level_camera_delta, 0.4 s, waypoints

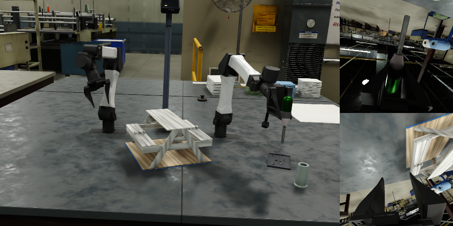R -307 380 1490, 36 83 -42, 91 -21 36, 66. L 434 333 1179, 13 14 -98, 99 -3 13, 36. Camera 589, 1 27 96, 100 -3 0

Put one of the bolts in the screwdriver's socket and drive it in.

R553470494485465488500 L380500568504545500490
